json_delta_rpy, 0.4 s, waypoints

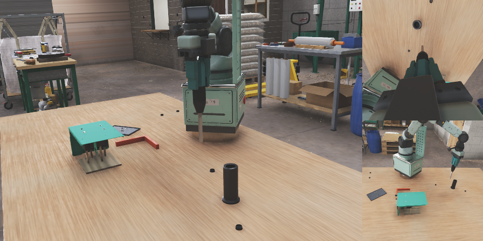R -65 485 313, 0 -1 -100, 46 89 -1, 34. Camera -294 1335 479, 30 -91 -29, -95 -30 -5

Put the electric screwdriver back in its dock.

{"arm": {"position": {"x": -68.7, "y": 25.9, "z": -2.3}, "rotation": {"roll": 0.5, "pitch": -0.1, "yaw": 17.4}, "grip": 0.00}}
